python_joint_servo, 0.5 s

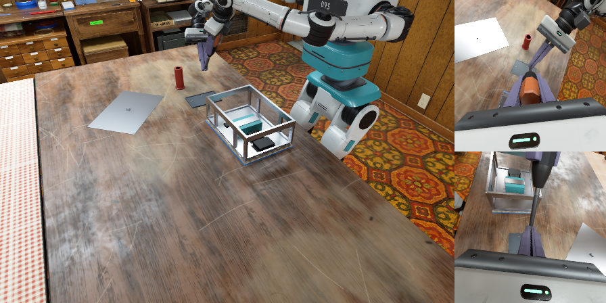R joints 76 61 -80 83 -59 62 -71, 549 -236 921, 19 66 -73, 98 -17 10, 2. L joints 94 -3 -74 49 -78 79 -4, 553 -147 1042, -1 -53 -85, -83 -47 30, 34. Torso joints 343. Base. Camera 1041 936 1522, -35 -68 -65, -89 46 0
right.servo_j([1.328, 1.057, -1.401, 1.455, -1.036, 1.082, -1.231])
right.gripper.move(0.002)
left.servo_j([1.632, -0.052, -1.294, 0.859, -1.358, 1.379, -0.075])
left.gripper.move(0.034)
torso.move(0.343)
base.move(0.000, 0.000, 0.000)

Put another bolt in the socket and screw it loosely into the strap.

right.servo_j([1.325, 1.059, -1.402, 1.459, -1.037, 1.079, -1.231])
right.gripper.move(0.017)
left.servo_j([1.632, -0.048, -1.293, 0.869, -1.360, 1.375, -0.084])
left.gripper.move(0.024)
